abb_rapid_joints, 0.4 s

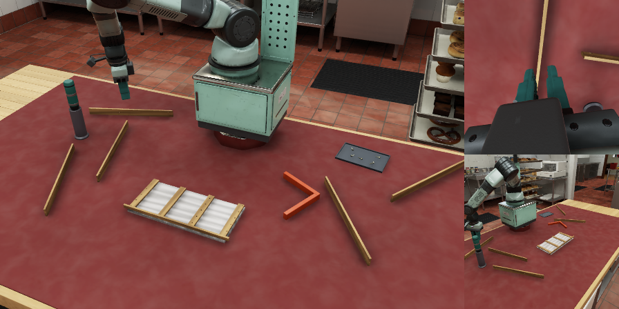R joints 38 63 -54 120 76 43 91, 51 -426 92, -8 0 -100, 81 59 -6, 18. Camera 1157 458 811, -74 -32 -59, -39 92 -1
MoveAbsJ [37.9,62.6,-54.2,120.5,75.6,43.3,91.5], vmax, fine, tool0;
g_MoveTo 17.7;

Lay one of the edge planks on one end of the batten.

MoveAbsJ [40.4,66.7,-51.2,120.3,84.9,41.7,100.9], vmax, fine, tool0;
